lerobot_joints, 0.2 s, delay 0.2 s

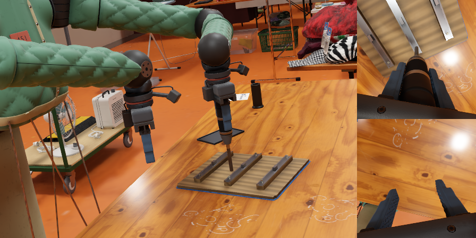R joints 95 54 -112 127 -100 74 44, 600 -213 201, 0 0 -100, 50 -87 0, 60. L joints 71 33 -83 107 74 -91 113, 711 36 186, 0 1 -100, 64 -77 0, 35. Torso joints 757. Camera 1190 -1274 635, -41 87 -29, 91 38 -15
{"right_j1.pos": 94.5, "right_j2.pos": 53.8, "right_j3.pos": -111.9, "right_j4.pos": 126.6, "right_j5.pos": -99.7, "right_j6.pos": 73.9, "right_j7.pos": 43.7, "right_grip.pos": 54, "left_j1.pos": 71.3, "left_j2.pos": 32.7, "left_j3.pos": -83.0, "left_j4.pos": 107.0, "left_j5.pos": 73.6, "left_j6.pos": -91.3, "left_j7.pos": 112.9, "left_grip.pos": 32, "t1.pos": 757.3}

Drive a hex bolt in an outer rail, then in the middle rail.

{"right_j1.pos": 94.5, "right_j2.pos": 53.8, "right_j3.pos": -111.9, "right_j4.pos": 126.6, "right_j5.pos": -99.7, "right_j6.pos": 73.8, "right_j7.pos": 43.7, "right_grip.pos": 54, "left_j1.pos": 70.9, "left_j2.pos": 32.2, "left_j3.pos": -83.2, "left_j4.pos": 107.0, "left_j5.pos": 73.4, "left_j6.pos": -91.3, "left_j7.pos": 113.3, "left_grip.pos": 23, "t1.pos": 757.4}
